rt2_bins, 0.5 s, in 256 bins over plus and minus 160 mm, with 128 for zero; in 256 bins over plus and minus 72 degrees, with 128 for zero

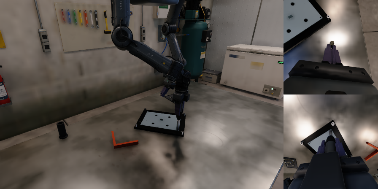R 320 -100 142, 0 0 -100, 22 -98 0, 32. L 25 77 96, -15 -57 -80, -97 25 0, 5. Base. Camera 814 -781 608, -70 58 -40, 64 77 -1

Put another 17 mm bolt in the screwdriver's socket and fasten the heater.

0 128 128 146 128 128 128 196 128 128 128 128 128 128 255 128 128 128
